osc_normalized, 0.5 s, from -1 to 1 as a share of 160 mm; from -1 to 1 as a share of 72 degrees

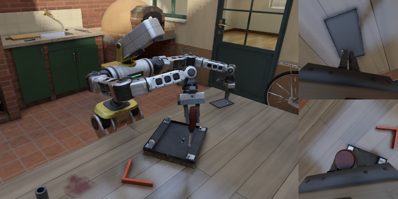R 569 -62 223, 37 -23 -90, -54 -84 -1, 35. L 352 637 43, 0 0 -100, -74 67 0, 7. Base. Camera 1088 -811 748, -66 62 -43, 68 73 1

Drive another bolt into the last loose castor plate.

[-0.003, 0.004, 0.021, 0.000, 0.000, 0.000, 0.55, 0.000, 0.000, 0.000, 0.000, 0.000, 0.000, 0.85, 0.000, 0.000, 0.000]
